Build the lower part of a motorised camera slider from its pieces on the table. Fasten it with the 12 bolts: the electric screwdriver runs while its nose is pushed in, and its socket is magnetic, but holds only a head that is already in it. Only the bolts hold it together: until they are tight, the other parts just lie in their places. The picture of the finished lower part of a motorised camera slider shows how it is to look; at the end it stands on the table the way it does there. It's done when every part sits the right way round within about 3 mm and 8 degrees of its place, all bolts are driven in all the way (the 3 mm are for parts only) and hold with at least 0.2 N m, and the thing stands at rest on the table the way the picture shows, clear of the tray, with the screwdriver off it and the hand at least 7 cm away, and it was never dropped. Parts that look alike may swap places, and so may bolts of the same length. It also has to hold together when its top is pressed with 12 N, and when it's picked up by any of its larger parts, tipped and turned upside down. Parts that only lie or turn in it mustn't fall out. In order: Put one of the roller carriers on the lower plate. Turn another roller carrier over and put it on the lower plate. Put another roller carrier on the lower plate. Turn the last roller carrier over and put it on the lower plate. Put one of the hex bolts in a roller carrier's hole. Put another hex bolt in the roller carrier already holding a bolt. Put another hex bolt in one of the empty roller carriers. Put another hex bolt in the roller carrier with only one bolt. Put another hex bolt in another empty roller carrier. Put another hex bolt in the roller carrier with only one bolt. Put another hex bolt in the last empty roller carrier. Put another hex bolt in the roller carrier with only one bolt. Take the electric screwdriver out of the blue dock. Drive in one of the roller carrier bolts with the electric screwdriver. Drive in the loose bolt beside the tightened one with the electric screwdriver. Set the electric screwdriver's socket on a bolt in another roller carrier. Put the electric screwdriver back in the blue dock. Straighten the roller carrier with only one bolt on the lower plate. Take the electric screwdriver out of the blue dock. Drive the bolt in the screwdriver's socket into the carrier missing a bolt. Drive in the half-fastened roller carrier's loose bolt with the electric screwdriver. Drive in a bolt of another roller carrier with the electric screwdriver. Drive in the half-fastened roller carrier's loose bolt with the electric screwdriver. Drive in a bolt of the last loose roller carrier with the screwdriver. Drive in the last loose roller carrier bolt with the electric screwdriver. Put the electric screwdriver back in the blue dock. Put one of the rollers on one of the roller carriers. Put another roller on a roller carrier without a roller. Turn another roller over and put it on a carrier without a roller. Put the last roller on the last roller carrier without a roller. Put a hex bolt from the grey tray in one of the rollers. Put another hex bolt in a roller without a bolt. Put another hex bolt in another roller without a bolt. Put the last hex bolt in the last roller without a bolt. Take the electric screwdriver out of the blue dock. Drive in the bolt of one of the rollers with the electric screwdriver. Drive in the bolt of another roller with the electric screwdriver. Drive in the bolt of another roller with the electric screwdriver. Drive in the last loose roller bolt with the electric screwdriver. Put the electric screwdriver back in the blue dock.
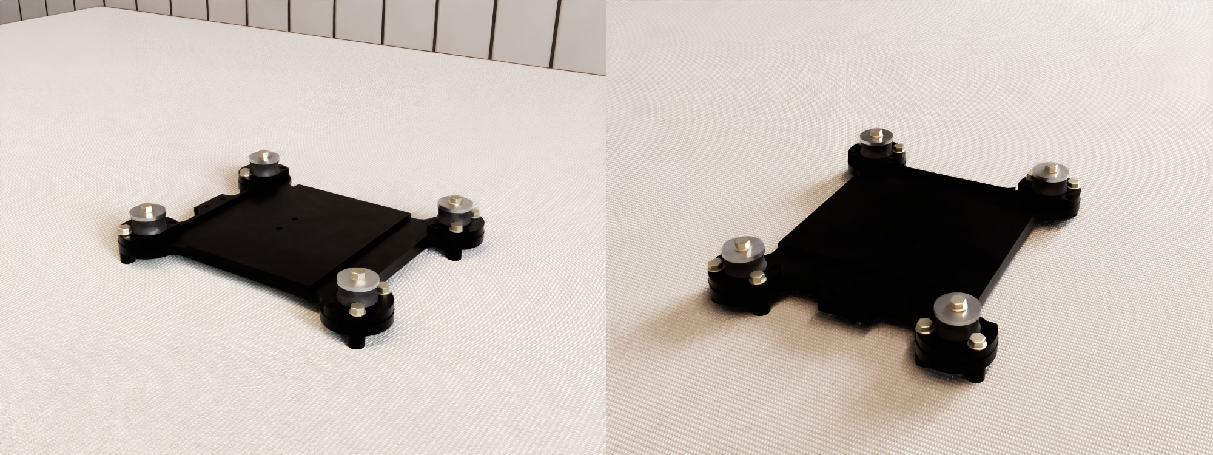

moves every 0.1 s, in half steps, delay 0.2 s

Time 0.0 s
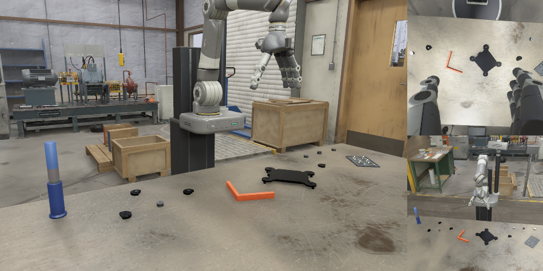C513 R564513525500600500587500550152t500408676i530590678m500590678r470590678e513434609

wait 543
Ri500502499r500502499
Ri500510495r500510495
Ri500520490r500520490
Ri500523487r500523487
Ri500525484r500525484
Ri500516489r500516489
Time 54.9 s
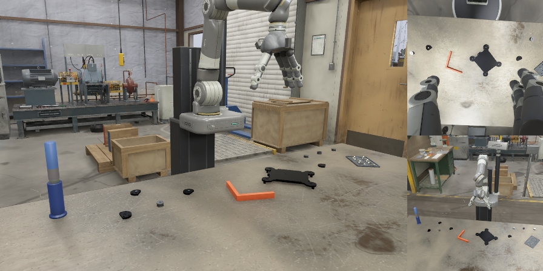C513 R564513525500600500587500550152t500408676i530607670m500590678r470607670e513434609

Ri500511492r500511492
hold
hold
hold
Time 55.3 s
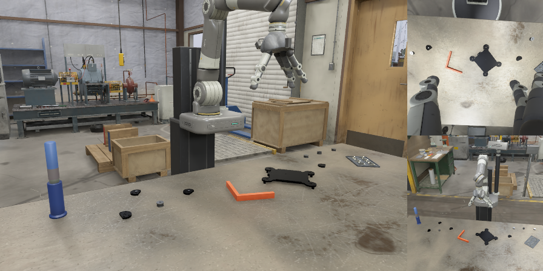C513 R564513525500600500587500550152t500407676i530623658m500590678r470623658e513434609

hold
R500502500e502490499
Re502480499
Re500476497
Re500474497
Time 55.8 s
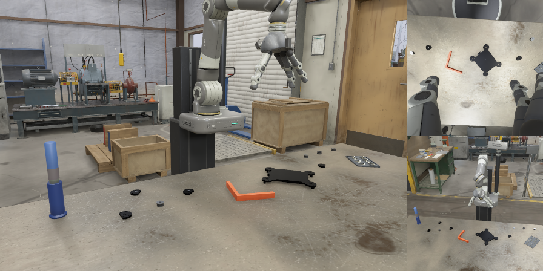C513 R564513525500600500586500550152t500407676i530625657m500590678r470625657e513433609

Re503470497
Re505466496
Re503462495
Re503460495
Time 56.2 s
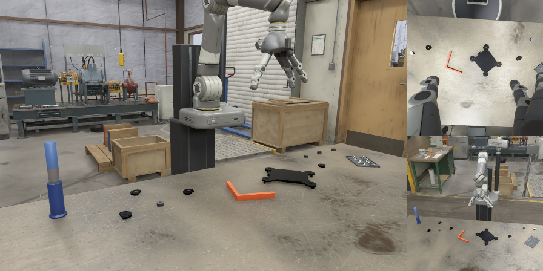C513 R564513525499600500587500550152t500407676i530625657m500590678r470625657e514426608

Re505460493
Re506460492
Re505460490
Re505462490
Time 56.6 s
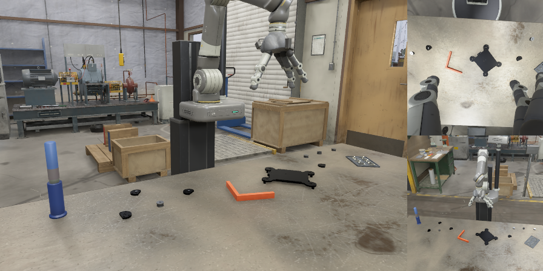C513 R564513525499600500587500550152t500407676i530625657m500590678r470625657e515417606

Re506464492
Re506468492
Re504472492
Re503476495
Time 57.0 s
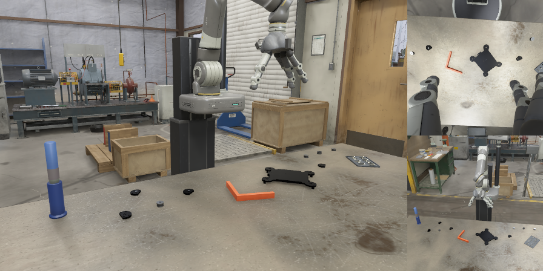C513 R564514525499600500587500550152t500407676i530625657m500590678r470625657e517410604

R500496500e503480495
hold
Re502490499
hold
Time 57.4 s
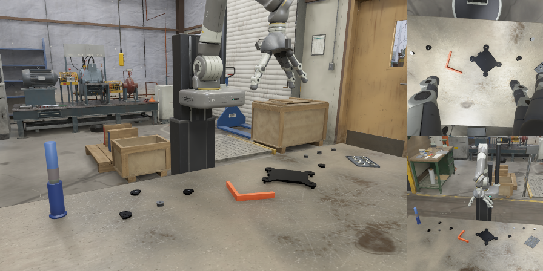C513 R564513525500600500587500550152t500407676i530625657m500590678r470625657e518405603

hold
hold
hold
hold
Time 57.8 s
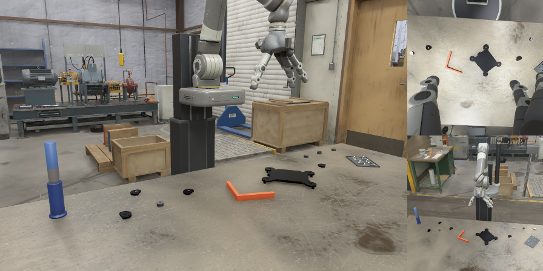C513 R564513525500600500587500550152t500407676i530625657m500590678r470625657e518404602

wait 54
R497502500t500503500m500497500
R489510496500508500500t500512500m500489500
R478522492500518500500m500488500
R463542487500532500500t500510499m500489499
R446556480502544499500t500508499m500490499
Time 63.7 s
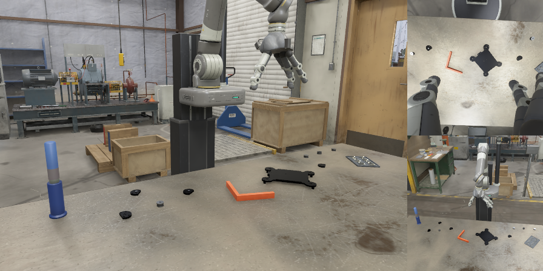C513 R562515524500600500589500546145t500414677i530625657m500583679r470625657e518404602

R437564478500552497500t500507500m500489500
R432568476499554498500t500507500m500488500
R432570479499554498500t500507500m500488500
R435570479499554498500t500507500m500488500
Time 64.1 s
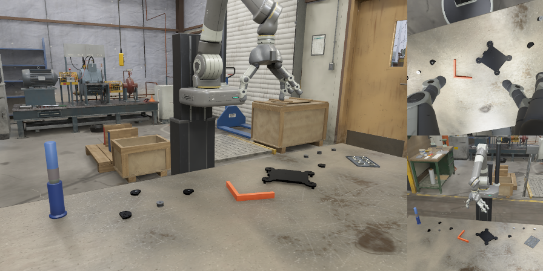C513 R550528520501600501599499513122t500424676i530625657m500569678r470625657e519405596

R434568477499554498500t500508500m500488500
R434568477499554498500t500508499m500488500
R432568476497554500500t500509499m500488497
R432568476497554500500t500509500m500488492
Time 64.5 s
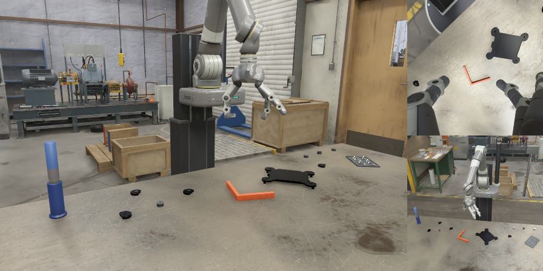C513 R535543515502600500596498470100t500432676i530625657m500555678r470625657e520409586

R431570477499554498500t500509500m500487486
R431570477499554498500t500510500m500488485
R432568476497554500500t500510500m500496493
R435568476497554500500t500510497m500497495
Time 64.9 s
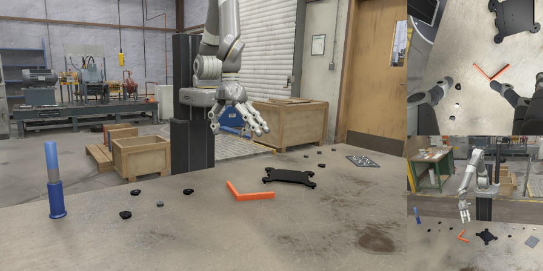C513 R522557510502600499578498438077t500440676i530625657m500540670r470625657e521414576

R437570478497554500500t500512490
R435570476497554500500t500512486
R434568475497554500500t500512485
R435568476497554500500t500509495i500498501m500495498r500498502
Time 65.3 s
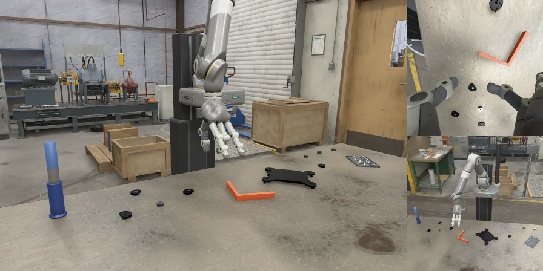C513 R505575505502600498540497408054t500455671i530625657m500533660r470625657e519426558

R439564478497550500500t500506503i500494505m500486495r500494505
R448558481497544500500t500510503i500493506m500480491r500493506
R464540486497532500500t500508499i500492506m500485494r500492506e493536470
R481522490497518500500t500496497i500505496m500512505r500505496
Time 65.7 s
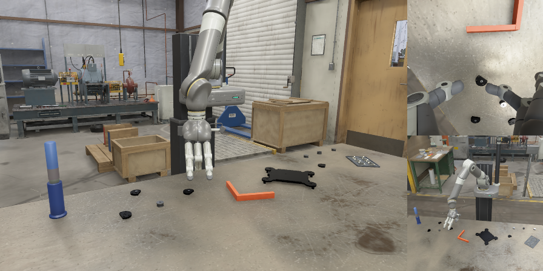C513 R492588500501600497505497400039t500466662i530622658m500528658r470623658e515435549

R493508495498508501500t500494495
R497502500498502501500t500493497i500507495m500516506
Rt500497497i500503498
hold
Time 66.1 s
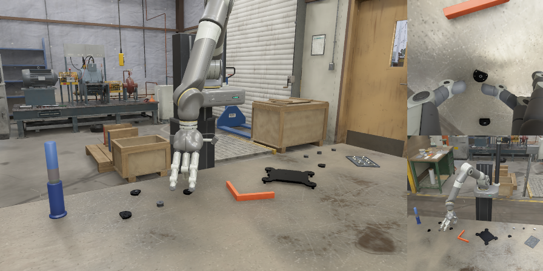C513 R487594498500600496488496401039t500467660i530623658m500529660r470624657e514440544

hold
hold
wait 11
R502508496
R501518489
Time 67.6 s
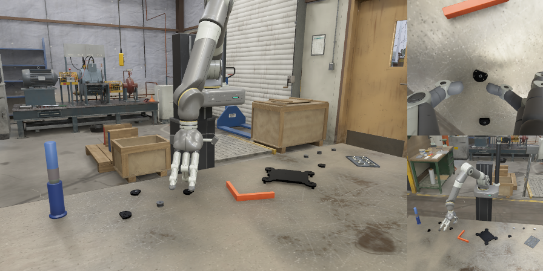C513 R487594498500600495488495401045t500465658i530624658m500533660r470625657e514440544

R501526483
R500532482
R501530486
R501524492
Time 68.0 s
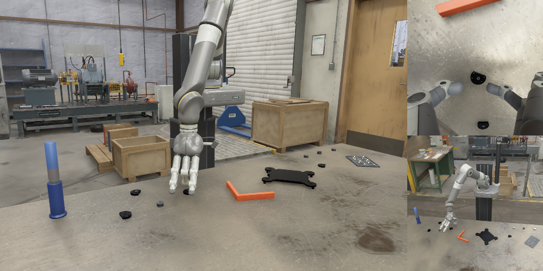C513 R487598496500600496488496401045t500465658i530624658m500533660r470625657e514444542

R502518496
R502516499
R500510500
hold
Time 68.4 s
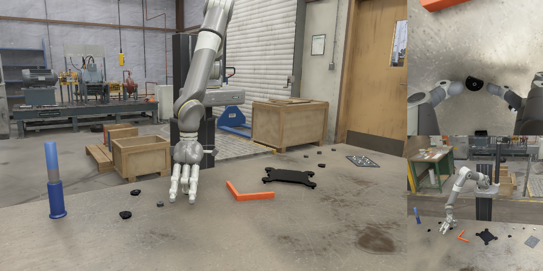C513 R487604494500600496488496401045t500465658i530624658m500533660r470625657e513449538

hold
hold
Rm500498500
Rt500508500m500490500
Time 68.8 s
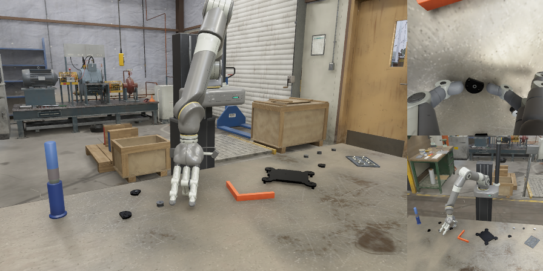C513 R487605494500600495488495401045t500465658i530624658m500533660r470625657e513450538

Rt500510500m500489500
Rt500506500m500495500
Rt500501500
Ri500500499m500497498r500498501
Rt500500499i500496503m500495498r500495505
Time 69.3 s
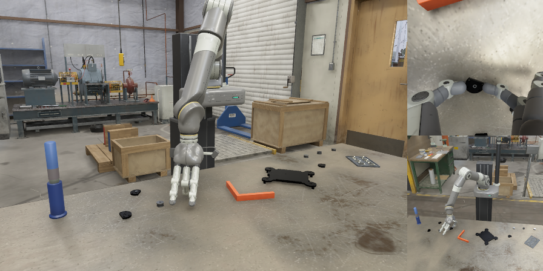C513 R487605494500600495488495401032t500470658i530624658m500526661r470625657e513449538

Rt500501499i500494505r500493506
Rt500502499i500496503r500492506
Ri500499501r500492506
Ri500500499r500493505
